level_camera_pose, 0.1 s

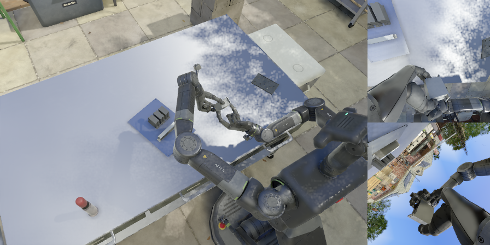R 241 1012 656, -51 -32 80, -81 -15 -57, 66, tips 15 6 124, 24 87 125, 6 87 125, -10 41 64, -22 40 58. L 209 1000 674, 93 31 -21, 28 -95 -16, 50, tips 15 -14 124, 24 -79 126, 6 -79 125, -10 -43 56, -22 -42 51. Base. Camera 1244, 4 87 50, 100 -4 0
R560753414449468580419485443066t500500500i500500500m500500500r500500500l500500500 L552750418593531479528405484050t500500500i500500500m500500500r500500500l500500500 B500500500

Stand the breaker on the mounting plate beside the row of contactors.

R567753411452475584418479447066i500499500m500499500r500500501l500500501 L552750418593531479528405484035t501483498i499509499m500510498
